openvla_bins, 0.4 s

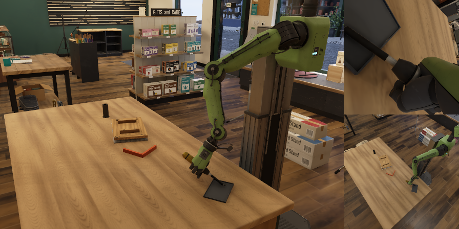R 106 274 1388, -35 69 64, -47 46 -75, 0, tips 35 65 102, 20 39 66, 5 38 66, -10 36 59. Base. Camera 750, 1 -94 -34

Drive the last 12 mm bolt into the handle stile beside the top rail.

134 129 126 128 127 128 0 128 128 128 128 128 128 128 128 128 128 128 128 128 128 128
